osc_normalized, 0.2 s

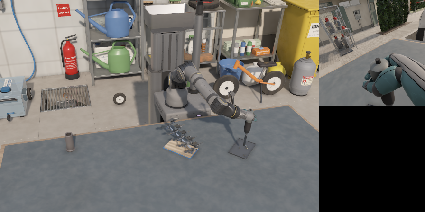R 561 211 970, -53 66 -53, 80 59 -7, 1, tips 13 29 103, 18 44 104, 4 42 103. Base. Camera 1742 -602 1843, -82 24 -52, 27 96 1

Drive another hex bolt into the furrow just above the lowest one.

[0.000, 0.004, -0.088, 0.000, 0.006, 0.011, 1.00, 0.000, 0.000, 0.000, 0.000, 0.000, 0.000, 0.000, 0.000, 0.000, 0.000, 0.000, 0.000]
